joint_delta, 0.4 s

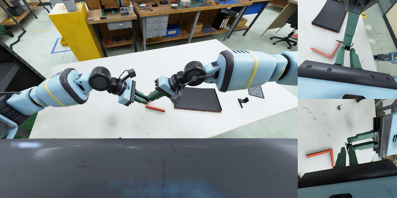R joints 116 38 -110 115 -75 31 -115, 423 -13 972, 0 69 -72, 0 72 69, 10. L joints 84 42 -75 117 88 -51 -24, 416 19 964, 0 -74 -67, -100 0 0, 17. Torso joints 456. Base. Head 0 56. Camera 154 0 1360, 56 0 -83, 0 -100 0

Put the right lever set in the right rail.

R500500500500500500500490 L500500500500500500500510
